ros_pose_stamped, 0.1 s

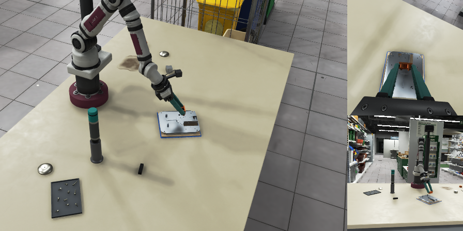R 434 5 845, 51 28 -82, 49 -87 0, 35. Camera 786 -1160 1820, -24 73 -64, 93 36 7
pose: {position: {x: 0.4342, y: 0.0054, z: 0.8446}, orientation: {x: -0.922, y: -0.240, z: -0.294, w: 0.077}}
gripper: {position: 0.0347}

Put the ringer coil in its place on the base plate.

pose: {position: {x: 0.4352, y: 0.0043, z: 0.8250}, orientation: {x: -0.923, y: -0.238, z: -0.294, w: 0.075}}
gripper: {position: 0.0014}
